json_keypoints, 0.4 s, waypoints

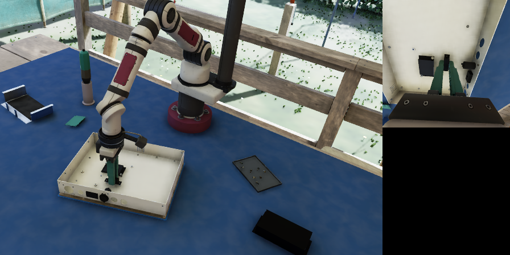R 441 17 37, 0 -1 -100, 93 36 0, 12. Camera 969 546 768, -71 -39 -58, -54 84 9
{"arm": {"points": [440.1, 18.4, 157.3, 425.7, 10.9, 37.4, 455.4, 22.5, 37.3]}}

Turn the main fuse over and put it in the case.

{"arm": {"points": [438.1, 19.2, 150.6, 430.3, 13.4, 30.6, 448.9, 20.7, 30.7]}}
